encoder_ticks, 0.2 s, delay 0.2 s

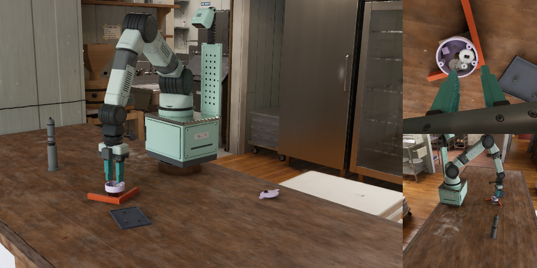R joints -26 48 -4 110 8 23 -4, 418 142 89, 0 0 -100, -33 94 0, 35. Camera 1214 1442 597, -66 -71 -23, -74 68 1
1756,2594,2000,3297,2139,2309,2002,35

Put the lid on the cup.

1702,2557,2009,3335,2118,2307,1999,32
